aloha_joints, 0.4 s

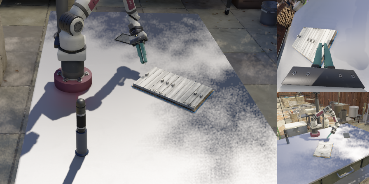R joints -42 51 106 -73 84 -7, 328 65 81, 16 -82 -55, -83 19 -53, 6. Camera 69 -1439 925, 13 82 -56, 99 -12 7
[-0.741, 0.882, 1.842, -1.272, 1.466, -0.119, 0.07]

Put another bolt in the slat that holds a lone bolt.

[-0.510, 0.883, 1.926, -1.413, 1.451, -0.526, 0.00]
